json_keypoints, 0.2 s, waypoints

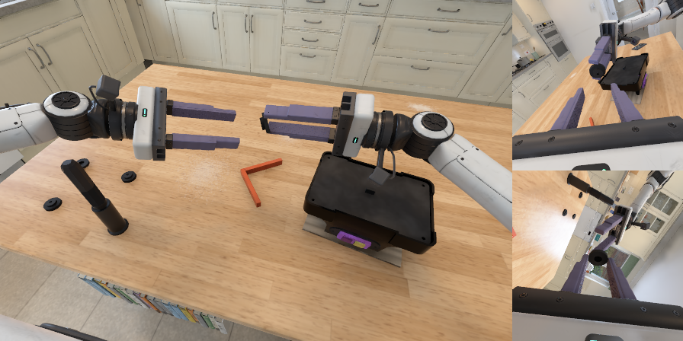R 533 91 266, 2 100 -8, -33 9 94, 39. L 507 168 250, 45 -85 -26, -88 -39 -26, 56. Base. Head 15 47. Camera 147 20 544, 66 18 -73, 26 -97 0
{"right": {"points": [530.4, -28.9, 275.6, 542.8, 88.1, 237.8, 523.5, 93.2, 293.7]}, "left": {"points": [452.6, 270.2, 281.2, 473.0, 153.1, 239.9, 540.2, 182.5, 259.6]}, "base": [0.0, 0.0, 0.000], "head": [0.261, 0.821]}

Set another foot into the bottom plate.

{"right": {"points": [533.0, -47.5, 282.8, 540.3, 65.7, 236.5, 518.9, 74.2, 280.2]}, "left": {"points": [450.0, 301.5, 283.3, 464.4, 189.4, 228.0, 533.1, 213.0, 250.0]}, "base": [0.0, -0.1, 0.000], "head": [0.257, 0.820]}
